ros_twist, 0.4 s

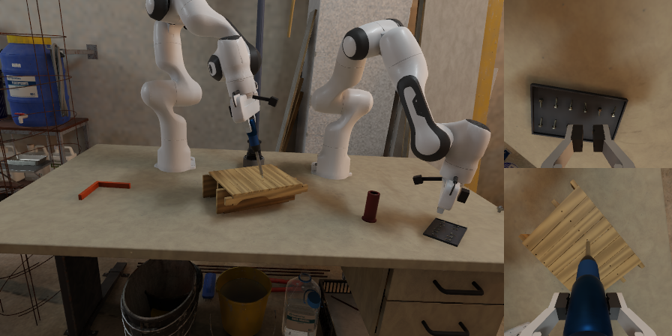R 413 -26 283, 5 27 -96, 97 -26 -2, 37. L 523 600 70, -6 -11 -99, -85 53 -1, 10. Camera 1473 -35 515, -94 2 -33, 0 100 5

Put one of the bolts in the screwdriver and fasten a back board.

right_twist: {linear: {x: 0.000, y: 0.001, z: 0.000}, angular: {x: 0.00, y: 0.00, z: 0.00}}
right_gripper: {position: 0.027}
left_twist: {linear: {x: -0.004, y: 0.062, z: -0.056}, angular: {x: 0.20, y: -0.13, z: -0.10}}
left_gripper: {position: 0.010}
